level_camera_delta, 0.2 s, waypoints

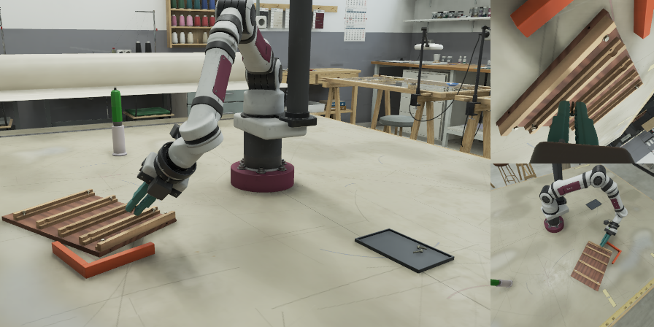R -210 317 845, -58 69 44, -81 -54 -22, 6. Camera 379, 0 26 97, 100 0 0

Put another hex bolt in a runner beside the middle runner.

R449499504522476491494
